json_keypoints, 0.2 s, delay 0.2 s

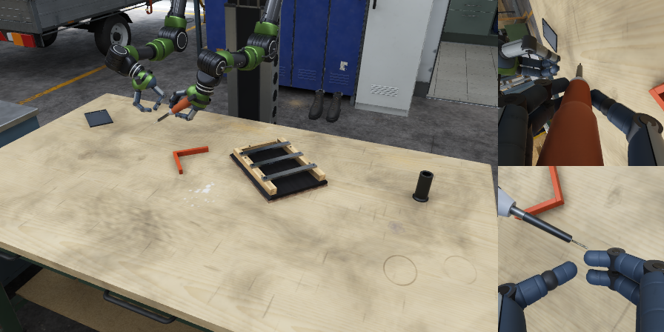R 600 -113 126, 27 40 -88, 53 -82 -21, 7, tips 0 -13 130, 12 12 131, -12 12 131. L 623 10 162, -1 -82 -57, 28 54 -79, 19, tips 0 16 144, 12 -21 146, -12 -18 146. Base. Camera 1759 776 764, -78 -33 -53, -39 92 0
{"right": {"points": [567.8, -161.0, 231.0, 592.9, -101.9, 128.7, 607.4, -124.4, 122.9], "thumb": [0.0, -12.7, 129.8], "index": [11.5, 11.6, 130.7], "middle": [-11.5, 12.1, 130.9]}, "left": {"points": [624.9, 108.1, 230.3, 628.6, 20.2, 146.4, 617.7, -0.9, 177.0], "thumb": [0.0, 16.1, 144.0], "index": [11.5, -21.2, 146.1], "middle": [-11.5, -18.5, 145.9]}, "base": [0.0, 0.0, 0.000]}

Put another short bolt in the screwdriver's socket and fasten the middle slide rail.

{"right": {"points": [567.1, -174.0, 228.4, 596.0, -117.7, 125.5, 611.8, -139.6, 121.6], "thumb": [0.0, -12.7, 129.7], "index": [11.5, 12.5, 130.6], "middle": [-11.5, 11.6, 130.8]}, "left": {"points": [618.4, 123.7, 241.1, 619.5, 36.8, 157.5, 612.4, 22.6, 175.6], "thumb": [0.0, -3.2, 135.0], "index": [11.5, -2.1, 139.1], "middle": [-11.5, -3.1, 139.9]}, "base": [0.0, -0.1, 0.000]}
